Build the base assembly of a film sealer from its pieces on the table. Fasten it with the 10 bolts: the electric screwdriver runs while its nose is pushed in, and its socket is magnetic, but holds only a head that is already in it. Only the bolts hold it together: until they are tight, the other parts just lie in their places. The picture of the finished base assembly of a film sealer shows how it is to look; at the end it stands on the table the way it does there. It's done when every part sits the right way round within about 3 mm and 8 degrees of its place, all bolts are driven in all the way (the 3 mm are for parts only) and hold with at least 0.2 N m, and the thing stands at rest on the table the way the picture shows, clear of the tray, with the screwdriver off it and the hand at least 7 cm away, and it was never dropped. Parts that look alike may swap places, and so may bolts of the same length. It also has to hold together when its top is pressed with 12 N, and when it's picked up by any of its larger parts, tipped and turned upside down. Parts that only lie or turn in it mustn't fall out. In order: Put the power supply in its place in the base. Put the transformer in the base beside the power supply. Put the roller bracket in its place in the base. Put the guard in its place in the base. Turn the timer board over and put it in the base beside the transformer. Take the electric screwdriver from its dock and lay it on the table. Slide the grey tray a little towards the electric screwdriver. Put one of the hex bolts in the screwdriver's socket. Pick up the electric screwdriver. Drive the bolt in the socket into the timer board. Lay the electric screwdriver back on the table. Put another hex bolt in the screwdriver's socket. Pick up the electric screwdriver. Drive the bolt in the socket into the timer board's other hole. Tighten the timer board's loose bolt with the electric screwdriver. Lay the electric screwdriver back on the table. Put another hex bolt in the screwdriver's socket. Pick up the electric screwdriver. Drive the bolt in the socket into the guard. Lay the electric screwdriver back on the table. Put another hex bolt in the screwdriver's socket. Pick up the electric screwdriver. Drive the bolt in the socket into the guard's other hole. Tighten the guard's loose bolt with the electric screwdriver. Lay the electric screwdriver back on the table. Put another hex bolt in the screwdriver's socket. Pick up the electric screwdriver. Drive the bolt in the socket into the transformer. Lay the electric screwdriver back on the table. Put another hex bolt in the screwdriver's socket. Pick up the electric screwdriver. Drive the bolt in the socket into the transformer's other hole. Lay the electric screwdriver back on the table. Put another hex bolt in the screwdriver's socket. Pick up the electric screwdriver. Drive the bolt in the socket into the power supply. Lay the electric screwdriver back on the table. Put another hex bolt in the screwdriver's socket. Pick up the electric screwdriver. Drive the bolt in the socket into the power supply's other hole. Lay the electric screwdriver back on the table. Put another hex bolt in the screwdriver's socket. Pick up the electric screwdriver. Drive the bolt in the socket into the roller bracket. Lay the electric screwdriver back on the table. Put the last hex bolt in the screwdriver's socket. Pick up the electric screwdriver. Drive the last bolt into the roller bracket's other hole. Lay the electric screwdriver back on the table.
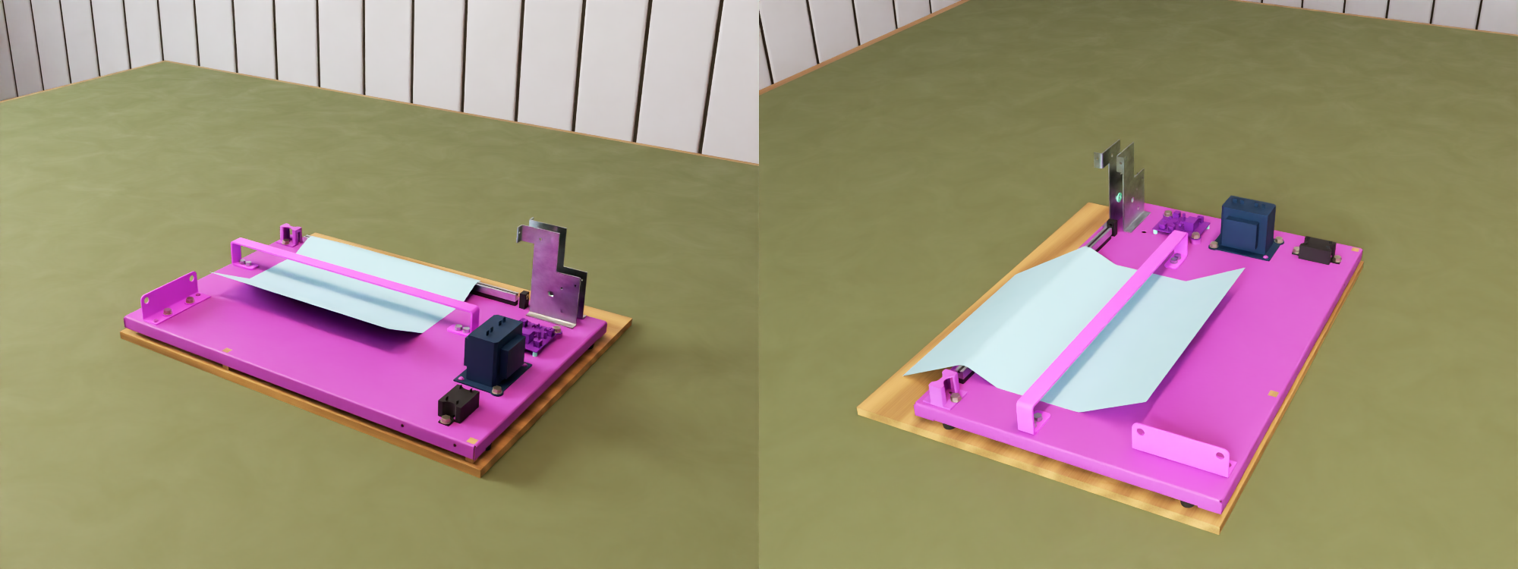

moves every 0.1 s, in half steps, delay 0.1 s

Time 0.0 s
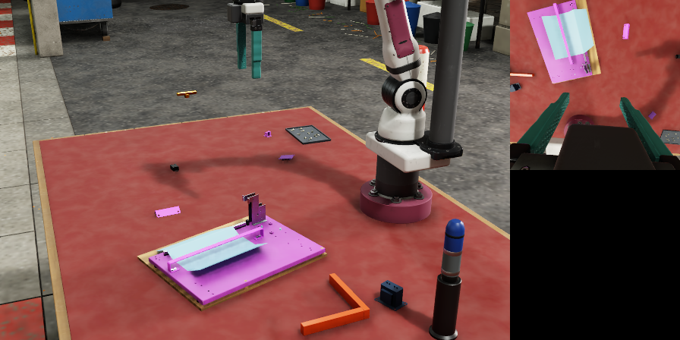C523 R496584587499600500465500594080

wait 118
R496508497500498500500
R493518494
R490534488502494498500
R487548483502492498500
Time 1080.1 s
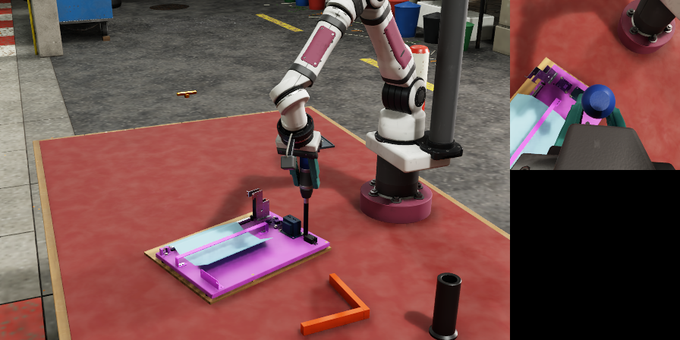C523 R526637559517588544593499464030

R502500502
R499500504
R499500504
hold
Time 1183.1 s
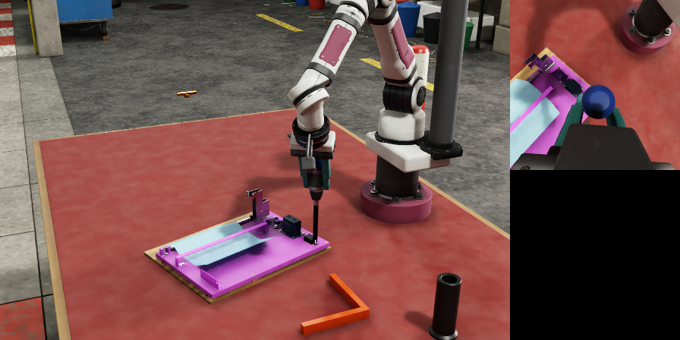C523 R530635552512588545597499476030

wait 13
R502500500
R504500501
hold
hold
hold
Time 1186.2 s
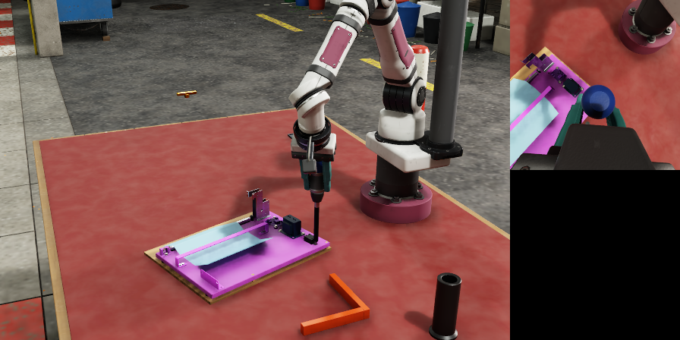C523 R531636553512588545597499476030

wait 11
R498500500
R494500501
R494502501
hold
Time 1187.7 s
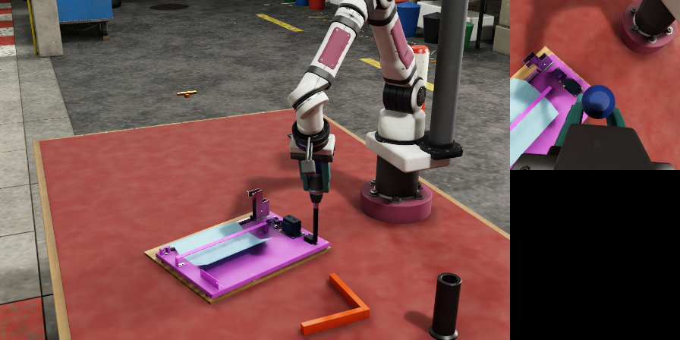C523 R530637553513588545597498475030

R498502500
hold
R498504502
hold
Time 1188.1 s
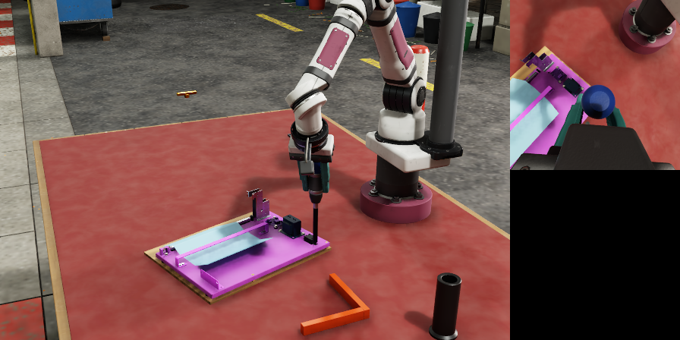C523 R530637553513588545597498475030

hold
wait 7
R500502500
R500504498
R500504498
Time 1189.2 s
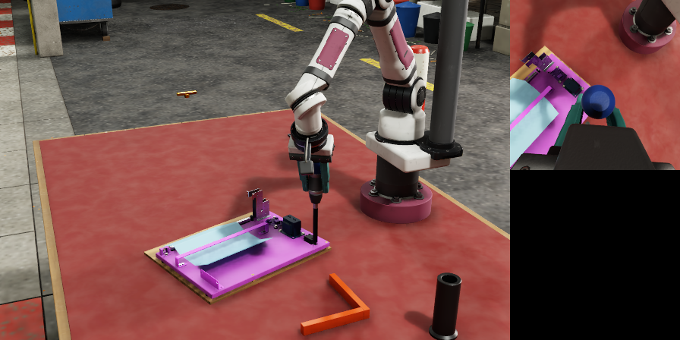C523 R530637553513588545597499475030

R502504498
hold
R502502500
R502502500
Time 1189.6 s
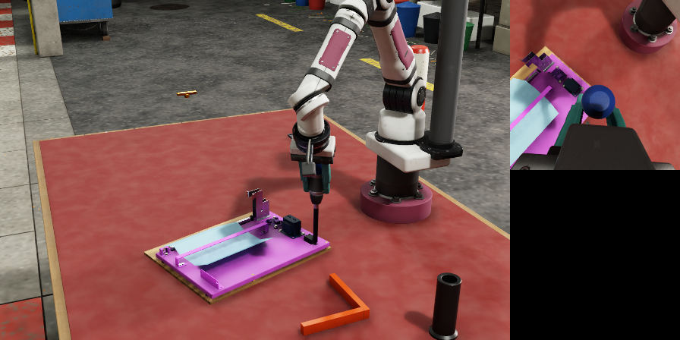C523 R530637552512588546597499476030

R504502501
hold
hold
R502502500
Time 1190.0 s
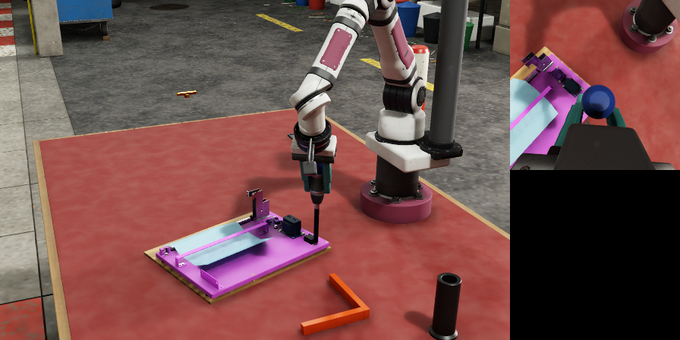C523 R531637552512588545597500475030

R502500502
R500500502
hold
R498500502
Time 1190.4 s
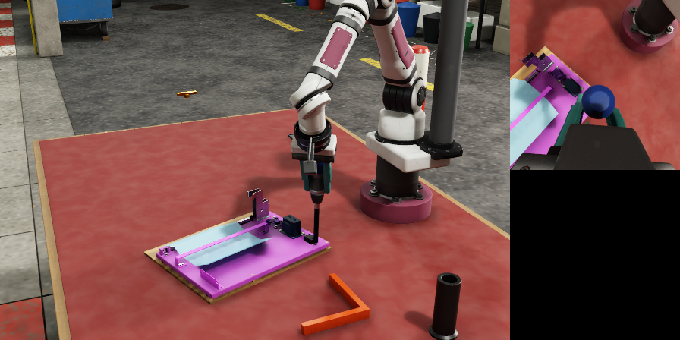C523 R531637553512589545597500475030

hold
R498500502
hold
R498500500
